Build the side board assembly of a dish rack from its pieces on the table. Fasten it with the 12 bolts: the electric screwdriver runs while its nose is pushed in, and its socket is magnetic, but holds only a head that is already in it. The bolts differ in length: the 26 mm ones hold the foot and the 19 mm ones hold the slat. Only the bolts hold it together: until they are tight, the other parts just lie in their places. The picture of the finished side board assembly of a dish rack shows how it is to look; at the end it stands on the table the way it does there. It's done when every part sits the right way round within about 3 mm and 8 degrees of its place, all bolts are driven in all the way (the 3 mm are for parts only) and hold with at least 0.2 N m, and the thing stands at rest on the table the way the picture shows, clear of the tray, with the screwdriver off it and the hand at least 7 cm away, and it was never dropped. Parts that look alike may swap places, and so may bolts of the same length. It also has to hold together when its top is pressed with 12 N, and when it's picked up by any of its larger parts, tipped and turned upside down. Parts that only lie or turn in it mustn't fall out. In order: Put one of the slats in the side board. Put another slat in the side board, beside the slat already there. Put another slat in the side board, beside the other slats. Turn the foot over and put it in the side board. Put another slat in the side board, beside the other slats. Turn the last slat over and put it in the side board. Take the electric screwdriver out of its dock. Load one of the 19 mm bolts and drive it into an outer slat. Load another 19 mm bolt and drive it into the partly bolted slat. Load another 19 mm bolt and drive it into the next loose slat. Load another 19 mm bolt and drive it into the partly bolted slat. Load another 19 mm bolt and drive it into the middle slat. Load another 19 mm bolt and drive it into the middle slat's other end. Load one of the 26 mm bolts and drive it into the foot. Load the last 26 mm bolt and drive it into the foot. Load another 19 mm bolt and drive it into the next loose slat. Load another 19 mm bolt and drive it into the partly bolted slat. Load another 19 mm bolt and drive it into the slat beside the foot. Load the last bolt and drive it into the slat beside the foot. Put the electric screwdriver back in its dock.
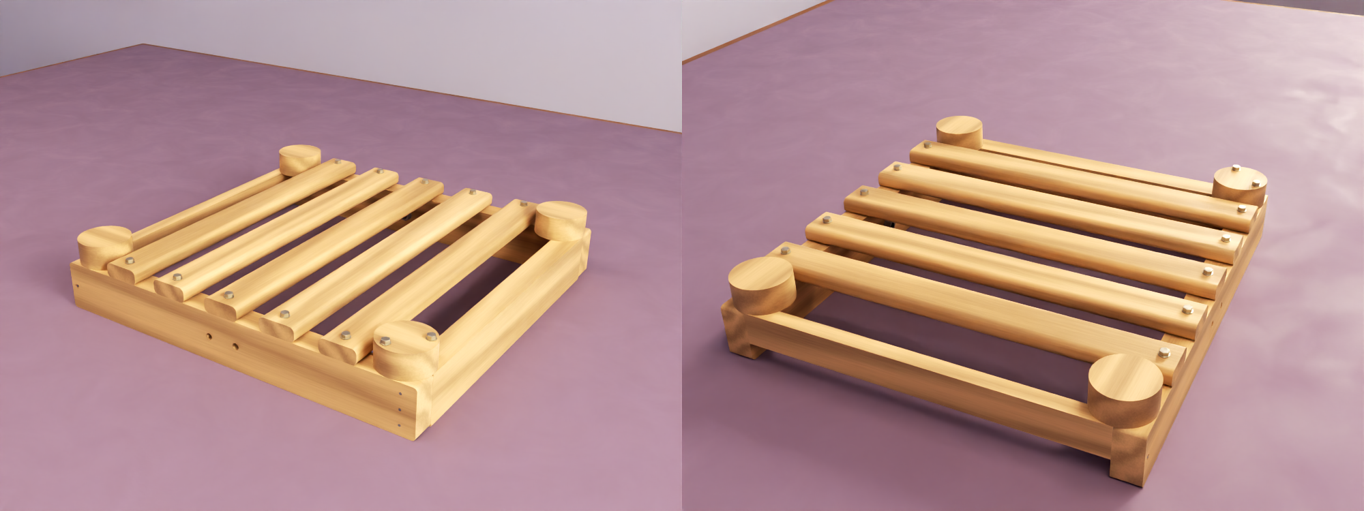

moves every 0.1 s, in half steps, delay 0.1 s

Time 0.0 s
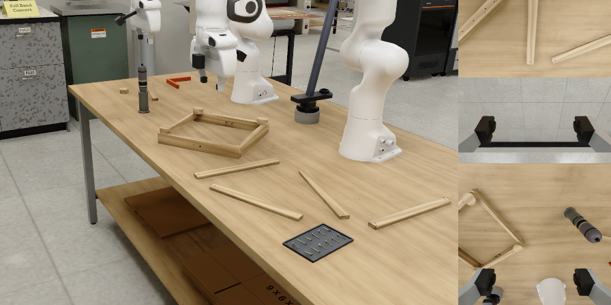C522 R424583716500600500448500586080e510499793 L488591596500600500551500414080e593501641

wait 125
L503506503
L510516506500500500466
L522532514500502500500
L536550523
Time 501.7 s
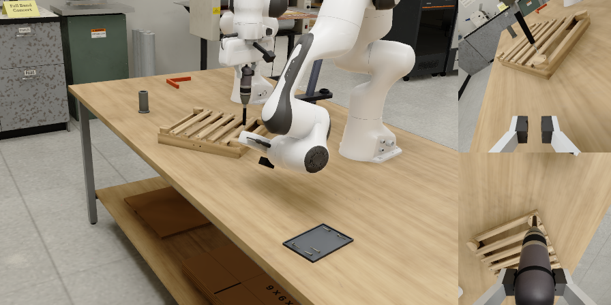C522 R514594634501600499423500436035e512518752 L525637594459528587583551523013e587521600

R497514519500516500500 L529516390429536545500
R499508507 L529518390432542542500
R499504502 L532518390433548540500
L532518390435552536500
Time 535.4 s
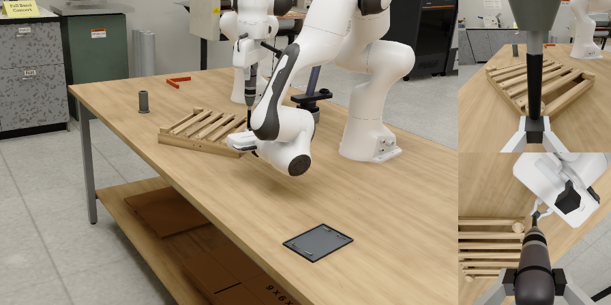C522 R517590620501600500459500409035e512531740 L517633621457500590590500543000e581524601

hold
hold
L500500500500498500514
L500500500500498500512
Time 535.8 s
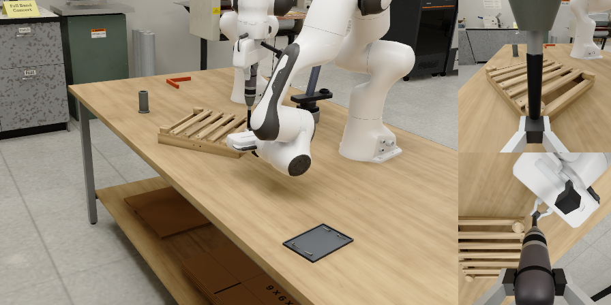C522 R517590620501600500459500409035e512531740 L517633621457500590590500543000e581524601

hold
hold
hold
R499494502 L502500494
R497492503500502500500 L507500485499502502500
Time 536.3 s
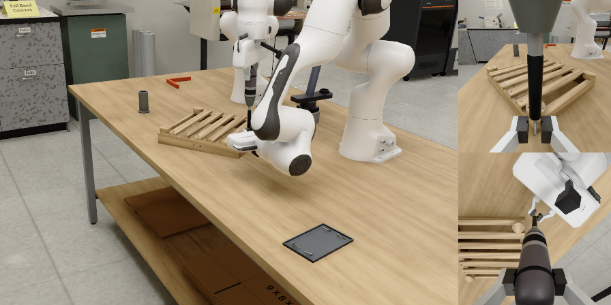C522 R517591620501600500459500409035e512531740 L517633621456500590590500544012e581524601

R492494512500512500500 L516504469489502509500
R485498524500524500500 L522506453477502517505
R473504537500542500500 L528510437459504528500
R465512549500554500500 L534514427446508538500
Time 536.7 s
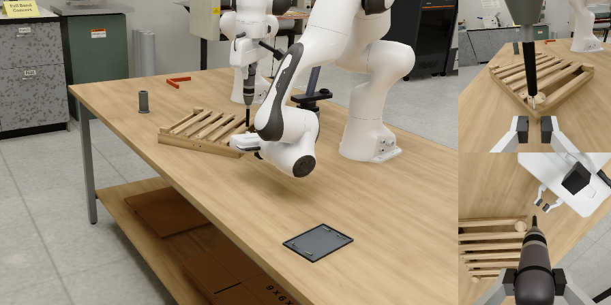C522 R515590622501600500451500413035e511528742 L520633615457504590590509543012e583523601

R463520555500556500500 L539518418437514546497
R463520552500552500500 L539518415431520549500
R473520540500540500500 L538518414428526549500
R482518527500526500500 L541516413428532546500
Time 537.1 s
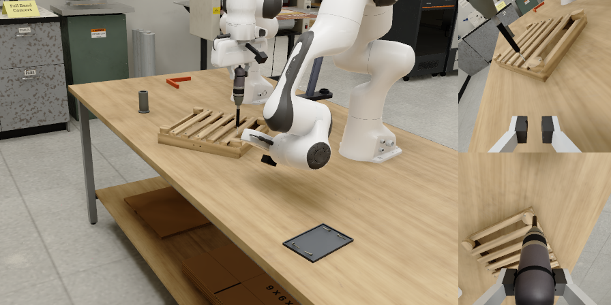C522 R508594633501600499421500438035e510519751 L527637598459530586583552521014e587519603

R491514513500512500500 L542518412429538545500
R496506505 L542518412431542543500
L542518412433548537500
R501500498 L540516411433554535500
